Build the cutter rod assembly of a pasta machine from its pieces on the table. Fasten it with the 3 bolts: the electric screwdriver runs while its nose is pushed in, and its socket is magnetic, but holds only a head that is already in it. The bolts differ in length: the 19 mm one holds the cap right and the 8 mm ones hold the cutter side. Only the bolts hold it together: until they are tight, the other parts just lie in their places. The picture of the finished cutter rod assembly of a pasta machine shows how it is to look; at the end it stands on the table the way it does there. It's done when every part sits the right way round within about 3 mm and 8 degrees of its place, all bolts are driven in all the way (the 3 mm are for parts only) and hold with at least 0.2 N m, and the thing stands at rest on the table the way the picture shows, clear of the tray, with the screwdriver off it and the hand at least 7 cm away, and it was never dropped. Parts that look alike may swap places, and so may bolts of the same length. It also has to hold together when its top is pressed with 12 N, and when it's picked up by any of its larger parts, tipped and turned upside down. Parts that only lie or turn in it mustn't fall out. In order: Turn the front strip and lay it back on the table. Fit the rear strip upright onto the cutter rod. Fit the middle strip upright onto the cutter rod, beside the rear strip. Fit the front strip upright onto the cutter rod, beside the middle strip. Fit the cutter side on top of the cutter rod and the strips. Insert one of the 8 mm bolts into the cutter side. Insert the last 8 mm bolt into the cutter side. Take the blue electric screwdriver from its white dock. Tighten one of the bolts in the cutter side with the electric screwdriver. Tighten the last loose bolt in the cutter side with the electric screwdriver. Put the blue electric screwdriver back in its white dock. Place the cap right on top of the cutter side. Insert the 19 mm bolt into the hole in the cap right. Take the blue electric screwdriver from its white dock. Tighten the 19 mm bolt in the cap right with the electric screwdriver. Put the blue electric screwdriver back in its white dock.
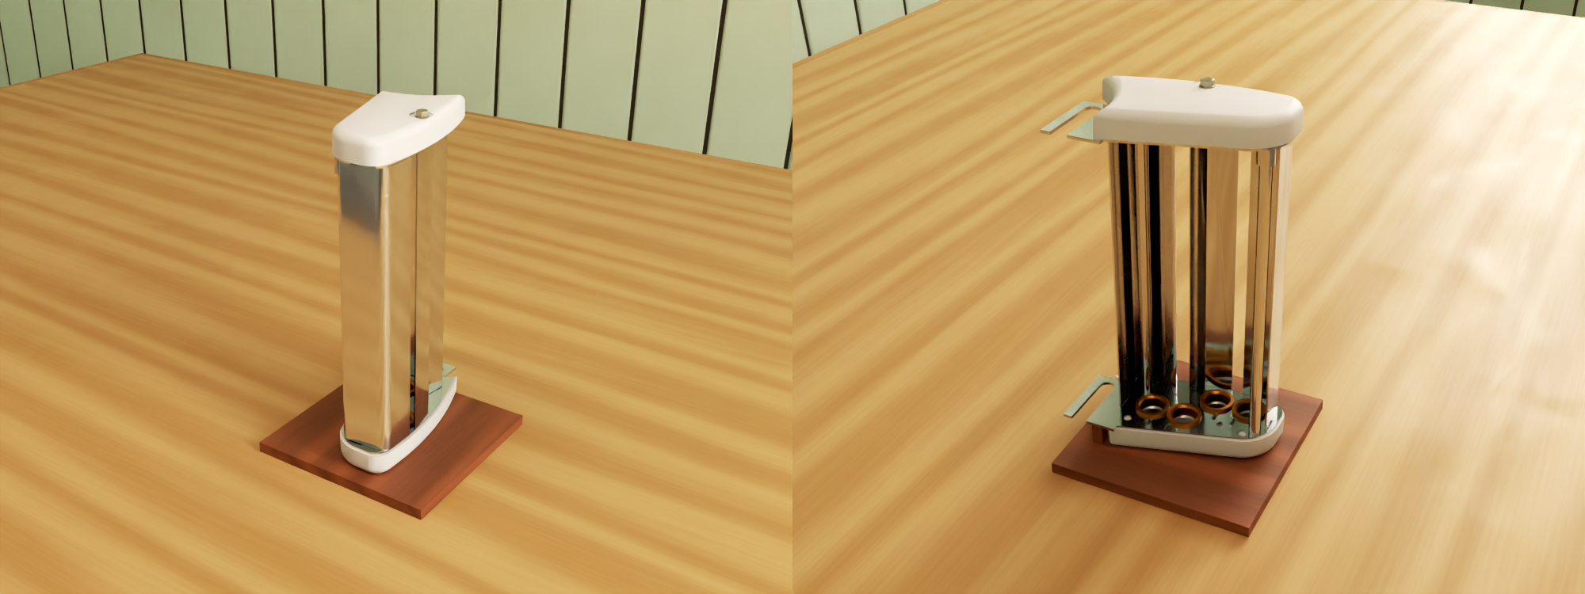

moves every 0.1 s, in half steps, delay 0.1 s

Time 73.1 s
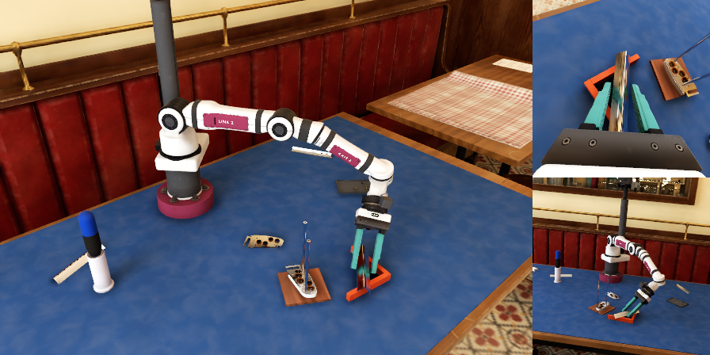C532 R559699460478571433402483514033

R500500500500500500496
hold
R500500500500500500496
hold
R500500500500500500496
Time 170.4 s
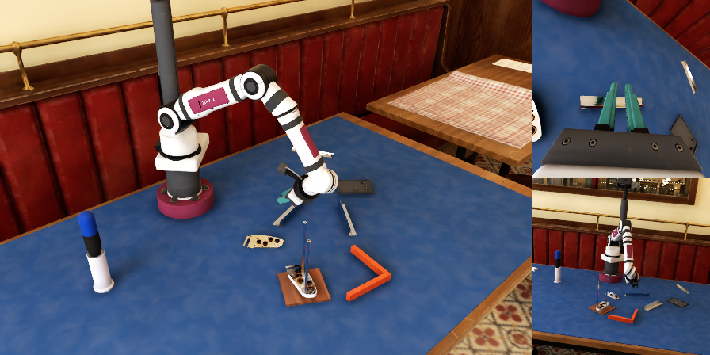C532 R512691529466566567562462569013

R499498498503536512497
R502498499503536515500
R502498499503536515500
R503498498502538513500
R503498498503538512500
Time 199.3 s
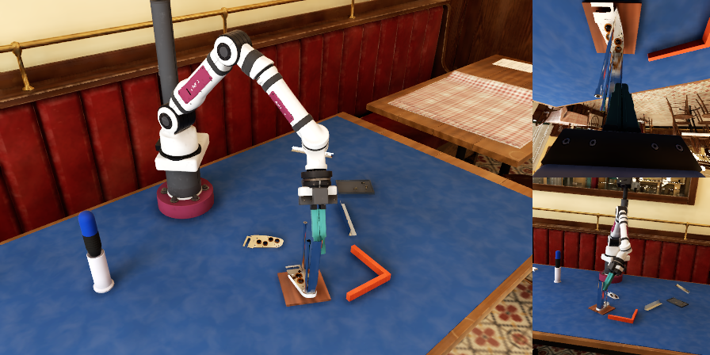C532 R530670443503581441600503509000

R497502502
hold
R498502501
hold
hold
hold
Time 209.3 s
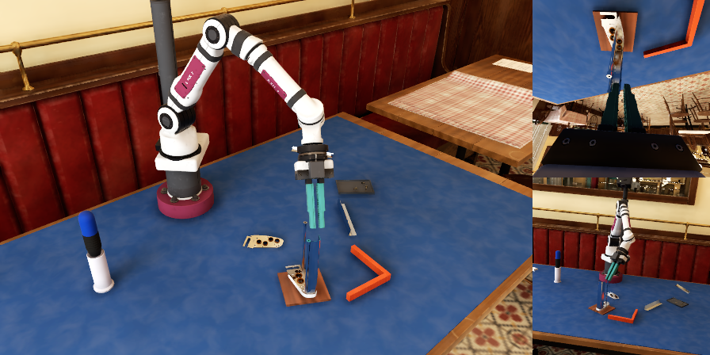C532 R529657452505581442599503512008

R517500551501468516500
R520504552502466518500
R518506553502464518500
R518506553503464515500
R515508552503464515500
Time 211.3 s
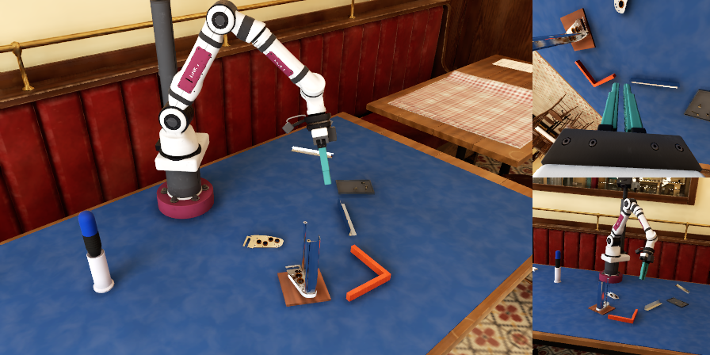C532 R543664508519590461508538592008

R506506556503464515500
R504508557501464516500
R502510558500464514500
R504512557503466515500
R505512559503466515500
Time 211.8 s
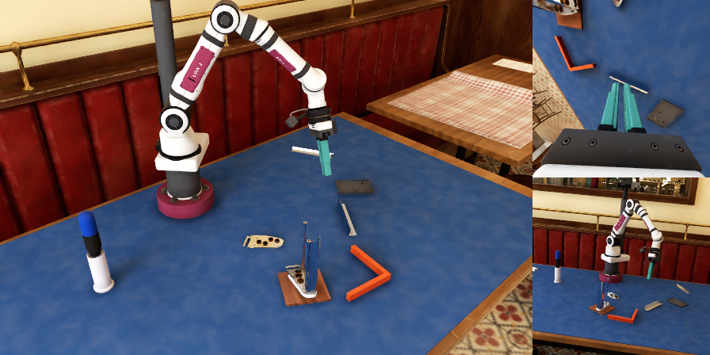C532 R544666523518593467473537589008

R506512561503464515500
R505510559502464513500
R504510557503464515500
R503510555501464516500
R505510554501464516500
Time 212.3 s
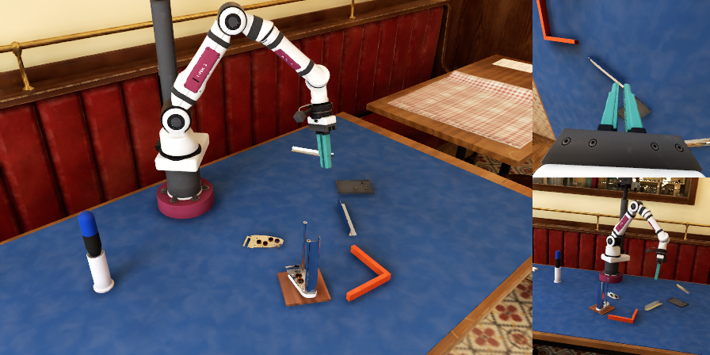C532 R545669539514595473442530576008

R506512553502464513500
R509514554502466513500
R507514555502466513500
R507512555500464514500
R506512553502464513500
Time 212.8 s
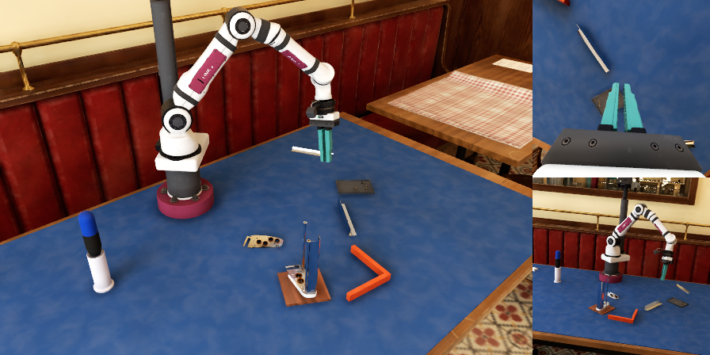C532 R547673553510597477418521554008

R506514553502464513500
R506514553502464513500
R506514553502464513500
R505514552502464513500
R505514552500462512500
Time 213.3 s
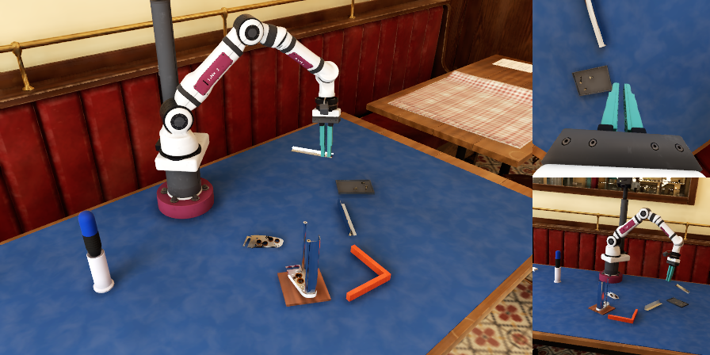C532 R548676566505598479404511528008

R506516549502462511500
R504516550502464511500
R501514549502464511500
R500514550502464511500
R498516552502464511500
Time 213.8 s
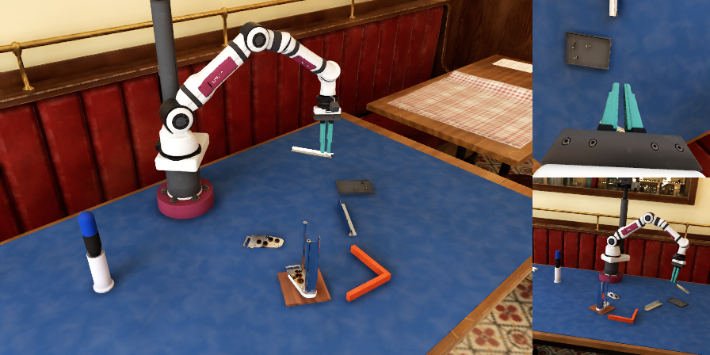C532 R548680581500598480400499491008

R498516552502462511500
R498516552502462511500
R495516551504464509500
R495514551504464509500
R494514549504462509500
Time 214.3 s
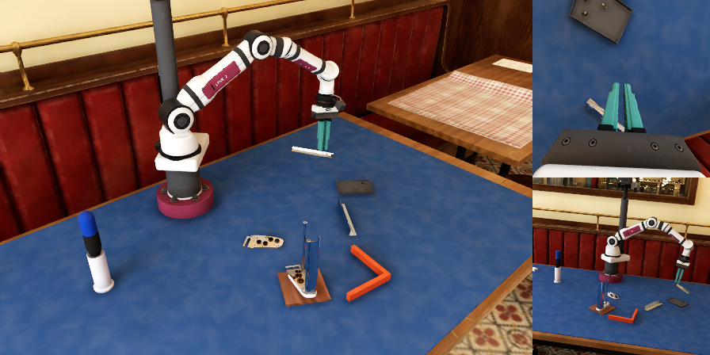C532 R547684594497598481409490460008

R491514549504462509500
R490514550504464509500
R491512552505464508500
R490514550505462508500
R489514548505462508500
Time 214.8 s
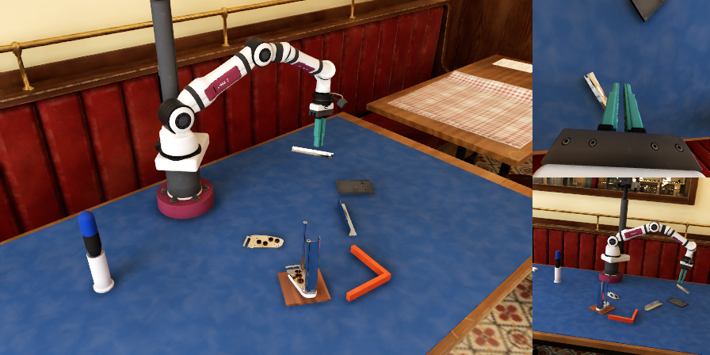C532 R544687607495598482429484432008

R487514549505464508500
R486516548505464508500
R483516547507462507500
R481516548507462507500
R485520539506472506500
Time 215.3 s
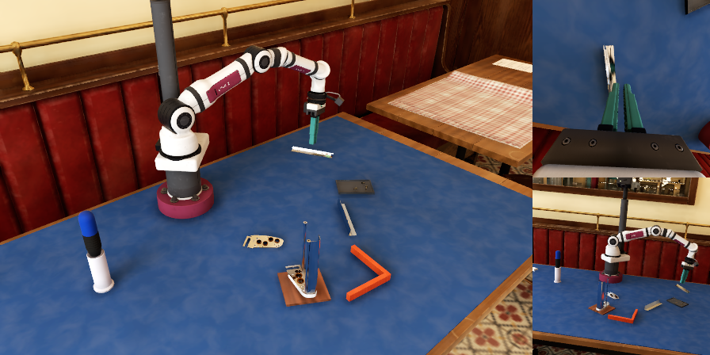C532 R540691617493598484454483413008

R494528520504486502500
R500526507
R501514502
R500504500500500500500
hold
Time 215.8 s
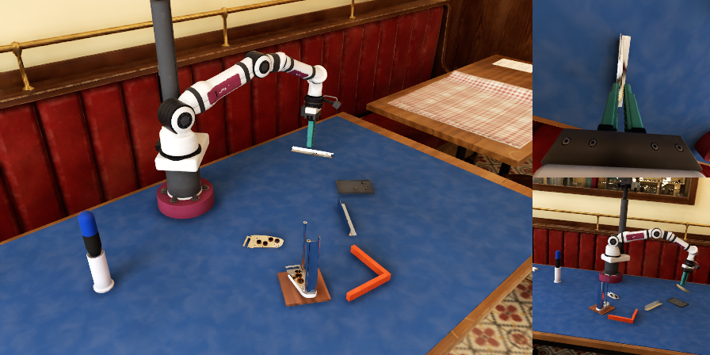C532 R538696622493599485466484407008

hold
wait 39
R502502503
R505510508500502500500
R505516508
R502518503
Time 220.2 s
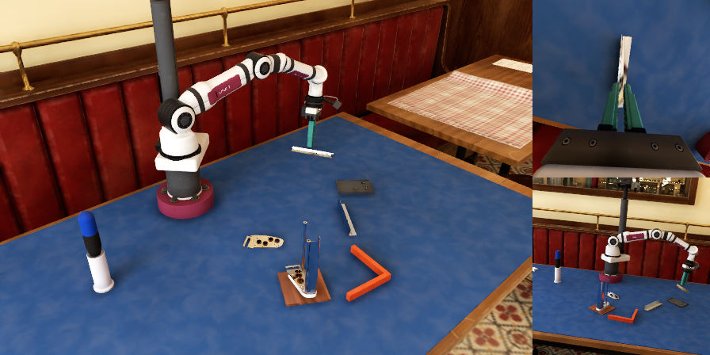C532 R539697623493599485466484407008

R500514500
R499514498
R499514498
R501514497
R502510499
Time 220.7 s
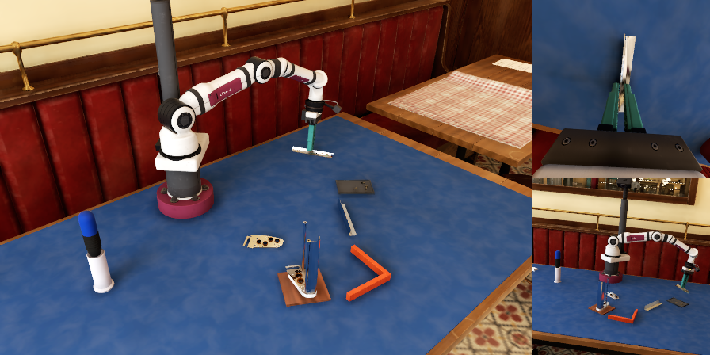C532 R539701623492599485465484408008

hold
hold
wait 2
R500502500500500500492
hold
hold
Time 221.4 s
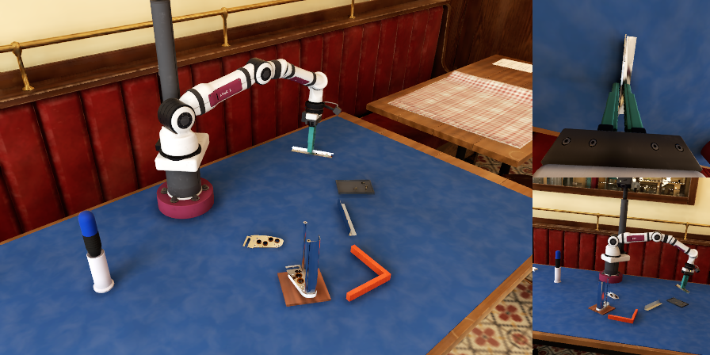C532 R539702623493599485466484408003

R500502500
hold
hold
hold
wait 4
R501496502
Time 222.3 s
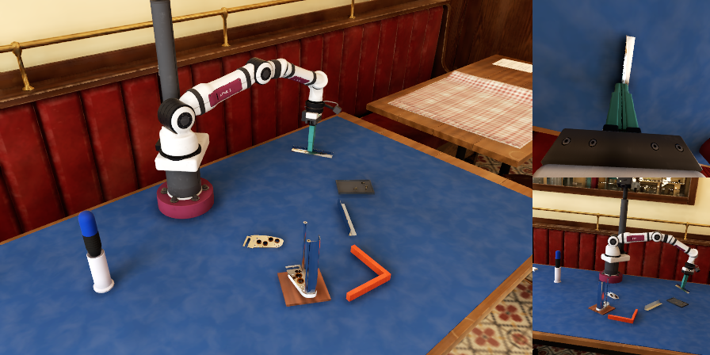C532 R539701623492599485465483408000

R501484502
R501474502
R500470500
R500480500
hold
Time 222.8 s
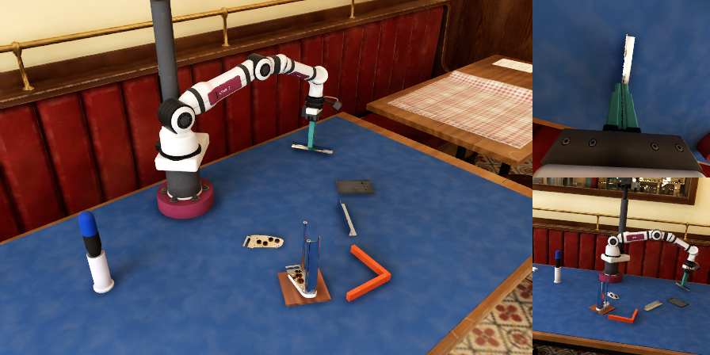C532 R539696623493599485466484408000

hold
hold
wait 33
R497494495498502501500
R494486487497506502500
R487486470492514505500
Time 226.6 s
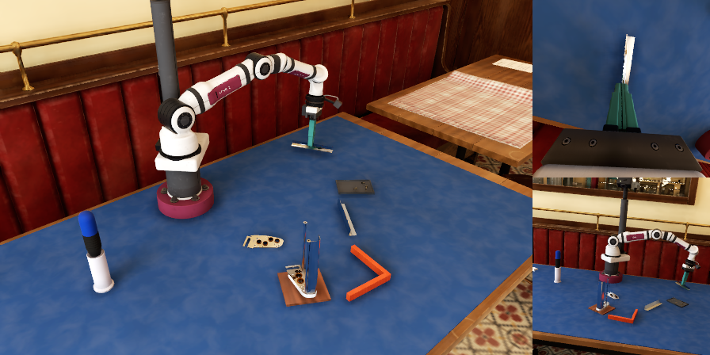C532 R539695622492599485465483408000

R479494449487522509500
R473502437483528511500
R468504433483530511500
R465504432482530512500
R462504431482530512500
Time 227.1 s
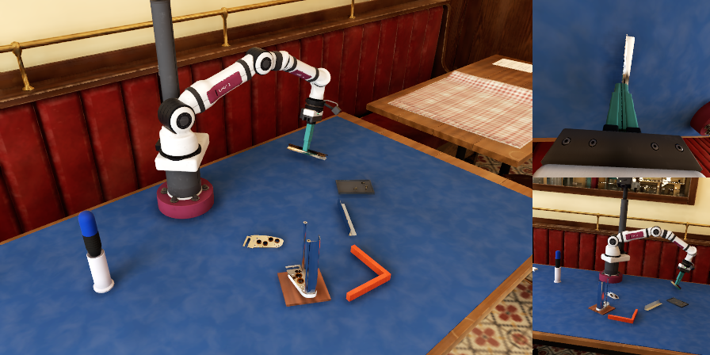C532 R533695609481595477448470420000

R466506437483528511500
R472510447485524510500
R481516464488516508500
R491520482
R497520495
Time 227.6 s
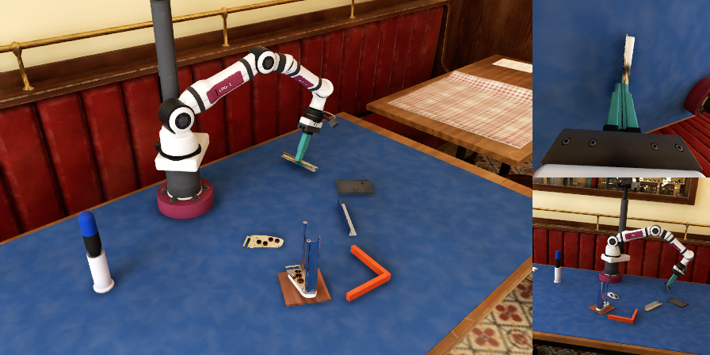C532 R526697596468590471436457436000

hold
R500502500
hold
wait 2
R502502499
R502506499
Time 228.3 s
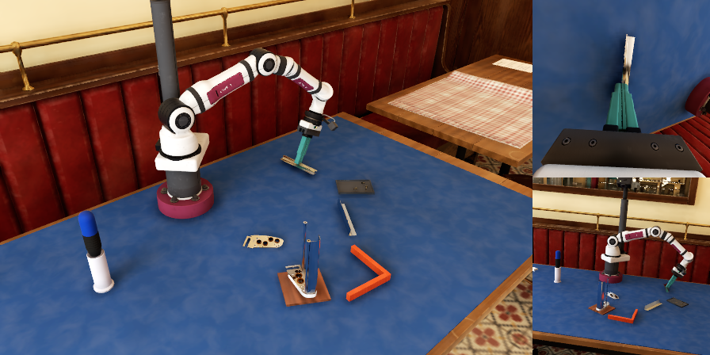C532 R526699596468590471436457436000

R502510499
R501510502
hold
R500502500
hold
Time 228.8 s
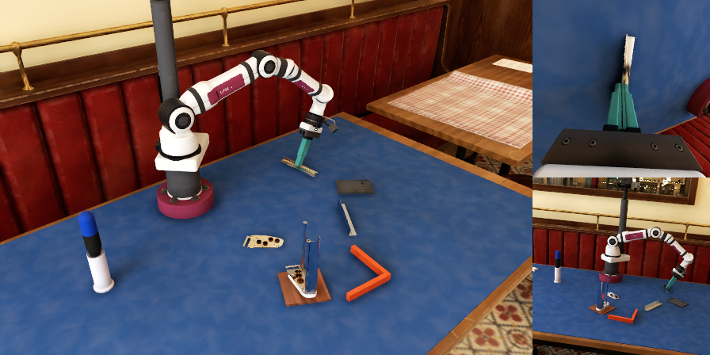C532 R526701596468590471436457436000

hold
hold
R500500500500500500514
R500500500500500500510
hold
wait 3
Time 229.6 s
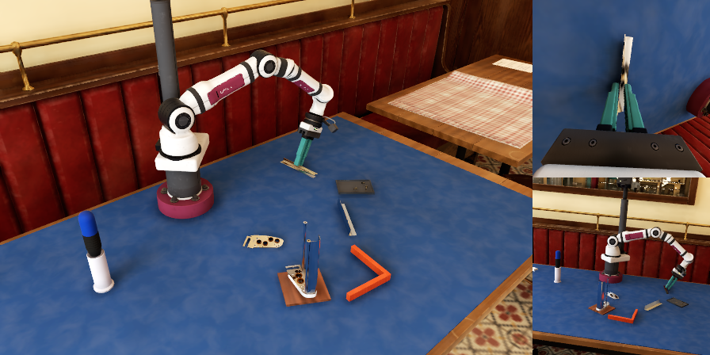C532 R526701596468590471437456436010

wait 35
R500488500
R500472500
R509464492508502497500
R520466482517502496500
R526474474524504494500
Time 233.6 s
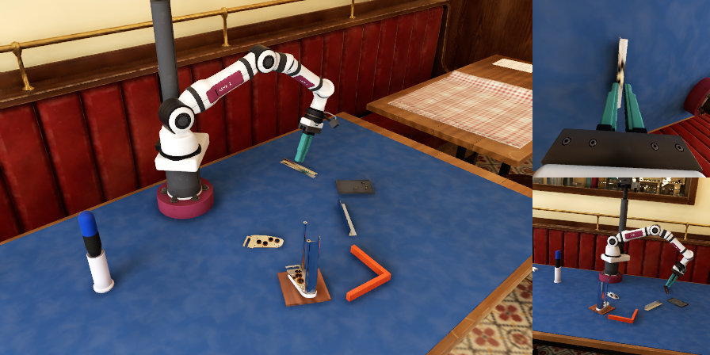C532 R527696595469591474435460435010

R529482471529504490503
R528490470530504487500
R527496472527504487500
R521508481519504492496
R509520492
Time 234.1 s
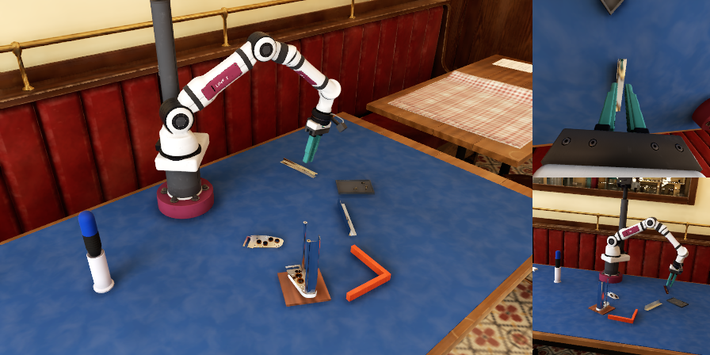C532 R534693588477597499430483430013

R502518499
R500508500
hold
hold
hold
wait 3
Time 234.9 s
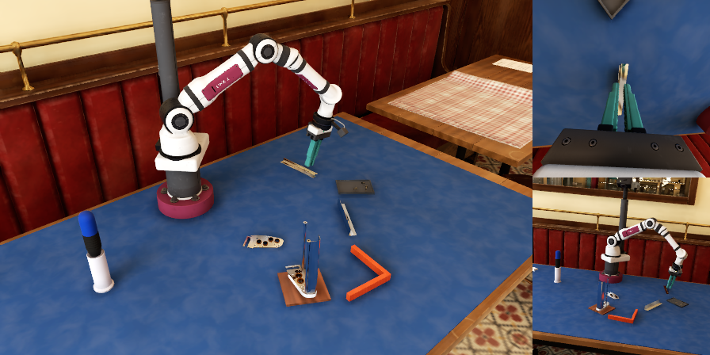C532 R535695587477597500430484430008

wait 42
R503506501
R506514501
R506518501
R502516499
R499514498
R499514498
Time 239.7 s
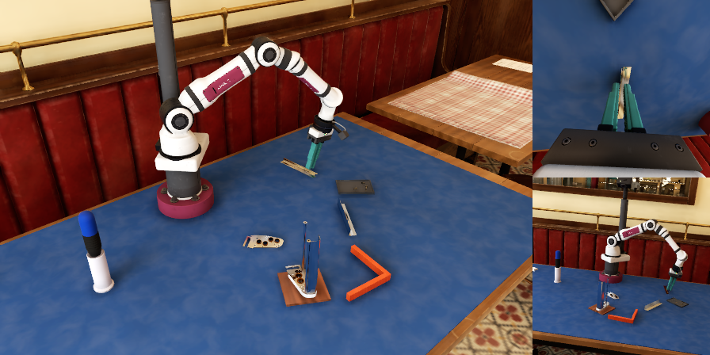C532 R536698587477597500430484430008

R499514498
R499514498
R499510498
hold
hold
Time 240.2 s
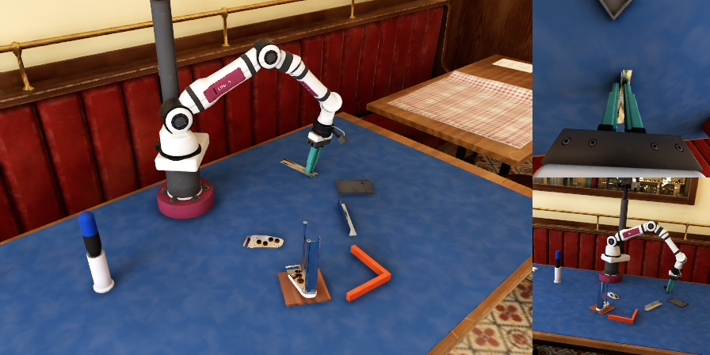C532 R535702587477597500430484430008

hold
hold
R500502500500500500492
hold
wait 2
R501506502
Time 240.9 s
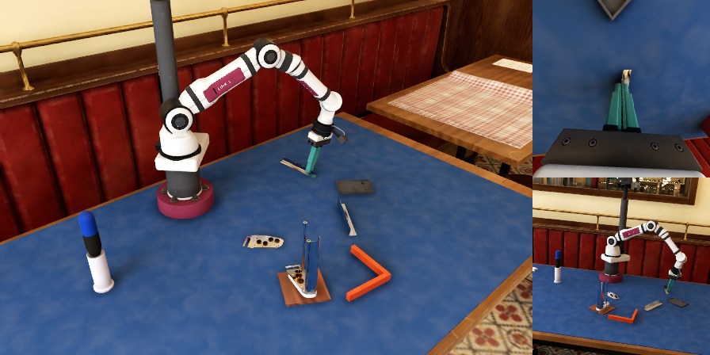C532 R535701587477597500430483430000

hold
hold
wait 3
R501504502
R501494502
R501484502
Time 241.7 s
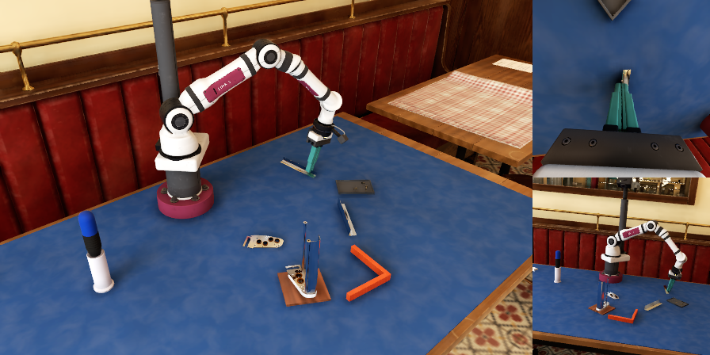C532 R535701587477597500430483430000

R501474502
R500470500
R500480500
hold
hold
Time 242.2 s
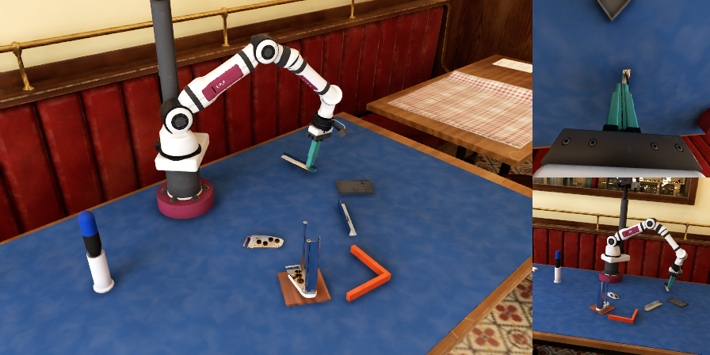C532 R535696587477597500430484430000

hold
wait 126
R500496500
R500478500
R498462497499504503500
R489466483502514511500
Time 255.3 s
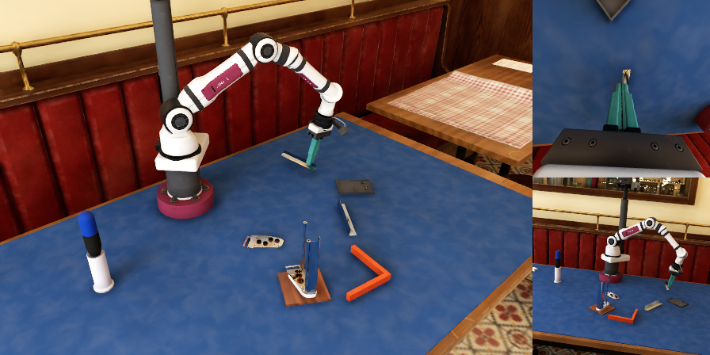C532 R535693587477597500430484431000

R479482468506524520500
R474490464508528523500
R475492469509530525500
R474494472509530525500
R475494473510528527500
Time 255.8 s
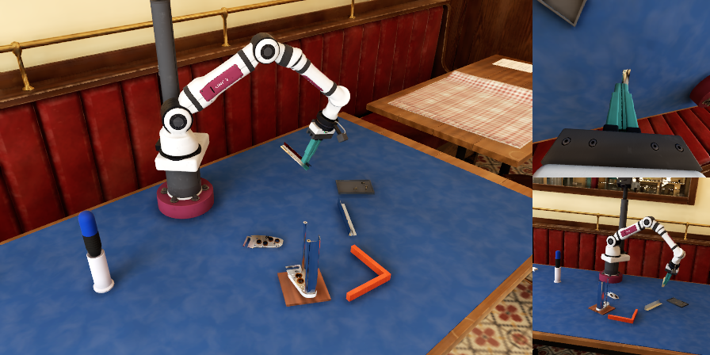C532 R530688580462592513420475446000

R476494478510528527500
R476492482510528527500
R476490482512528526500
R479486483512526526500
R480486484513526527500
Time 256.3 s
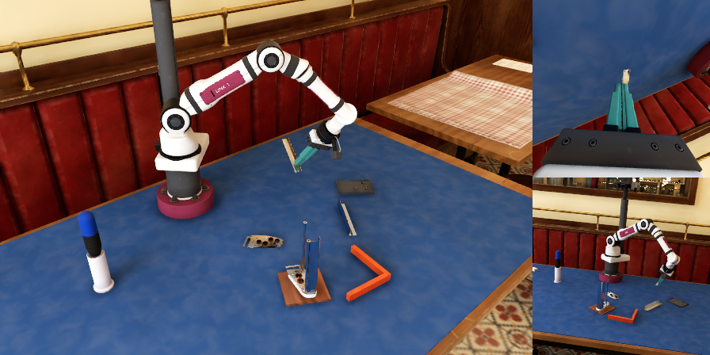C532 R524686575449579534415460464000

R482486488515526526500
R482484488515526526500
R482482488515526526500
R484482487515526526500
R487482484515526526500
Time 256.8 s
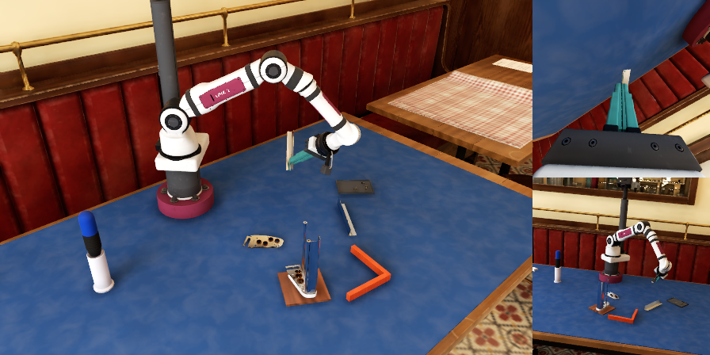C532 R520681572443561556419445478000

R489482483515526526500
R491482482515526526500
R490482481515526526500
R490482481515524526500
R489484479516524528500
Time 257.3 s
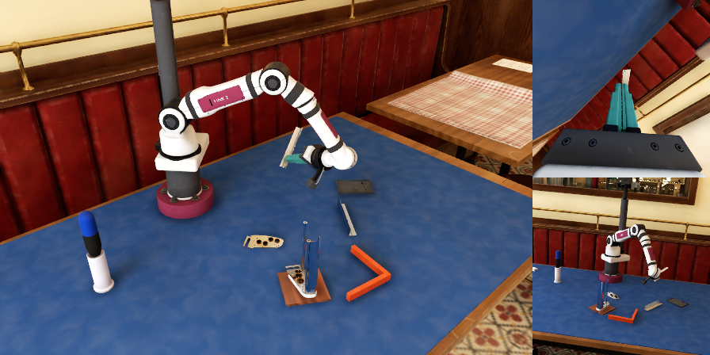C532 R517676567448539576430430488000

R490484478516524528500
R492484474515526526500
R493484471515524526500
R490484471516524528500
R490486471516524528500
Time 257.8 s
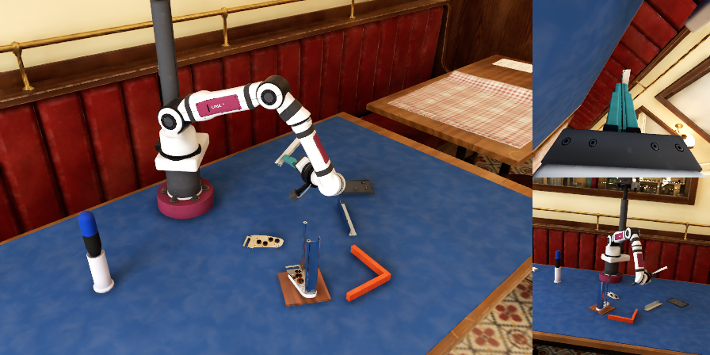C532 R516672560460517590446417491000

R491486468515524526500
R491486468515524526500
R490486466514522529500
R489486464514522529500
R488486463516522528500
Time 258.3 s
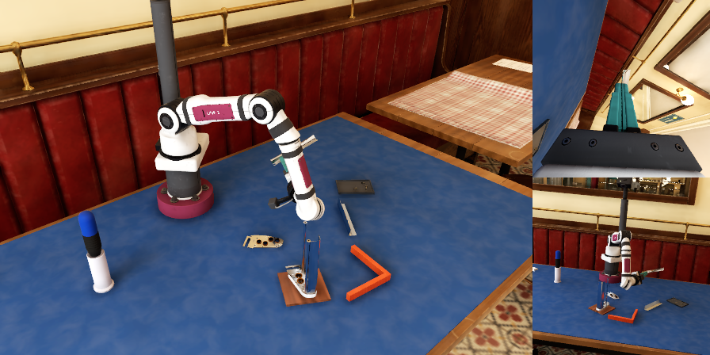C532 R513668551479496598466407489000

R488486463516524528500
R488486463516522528500
R488486463516522528500
R486486464515522526500
R486486464518522527500
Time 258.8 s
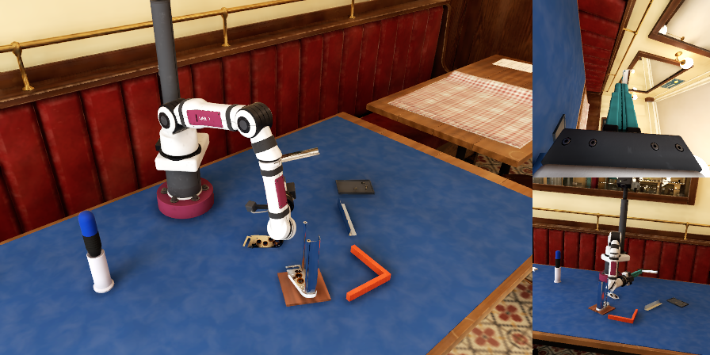C532 R511665541504480598487403481000

R486486461518522527500
R486484461518522527500
R489482462518522527500
R491482461519522526500
R491484461518522524500
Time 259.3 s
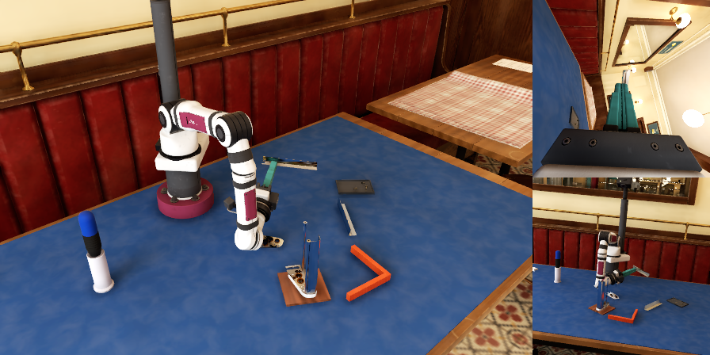C532 R507661531530470591505406467000

R491484461518522524500
R493484459521522525500
R494486458521524525500
R493488457520524523500
R495488456521522522500
